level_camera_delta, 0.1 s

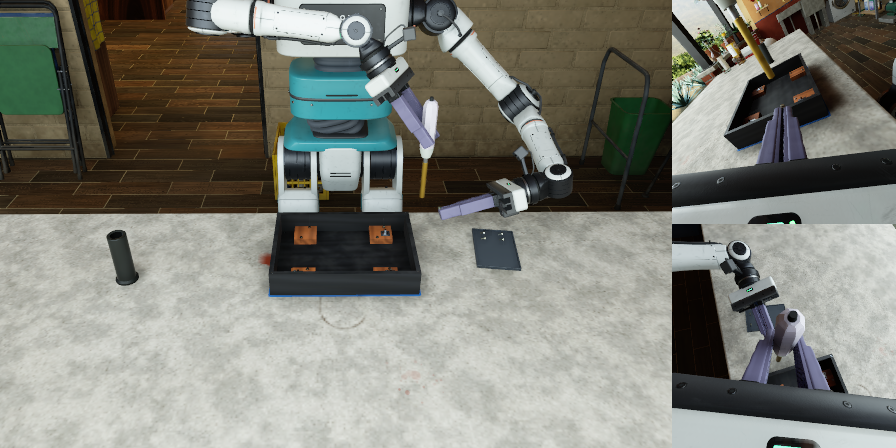R 193 505 1076, 59 77 -25, -40 0 -92, 28. L 245 689 1077, -96 25 -11, -2 32 95, 2. Base. Camera 781, 0 56 83, 100 0 0

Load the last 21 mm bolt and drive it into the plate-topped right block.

R505499502500499499472 L495497503515497510498 B500500500
